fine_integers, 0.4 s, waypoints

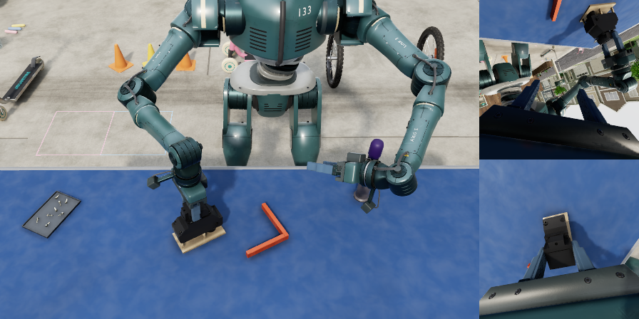R 536 -247 125, 1 -2 -100, -87 -50 0, 47. L 477 89 229, -53 -77 -35, 55 -63 55, 73. Base. Camera 1232 -108 1035, -69 -1 -72, 0 100 -1
53576,-24669,12504,27075,-15634,356,4717,47682,8919,22872,20380,3538,-10029,7280,0,0,0

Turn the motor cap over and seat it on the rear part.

53588,-24659,11999,27082,-15644,364,4231,47677,8916,22876,20380,3539,-10029,7280,0,0,0
